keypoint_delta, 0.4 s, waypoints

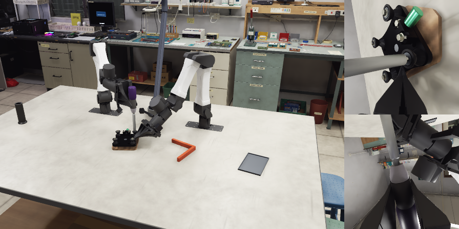R -189 589 1403, 74 14 -65, 66 1 75, 31. L -178 736 1365, -67 60 -43, 50 80 32, 0. Camera 777, 0 41 91, 100 1 0

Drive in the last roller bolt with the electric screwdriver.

R500501501506498505494498491 L499501500501500499501500499
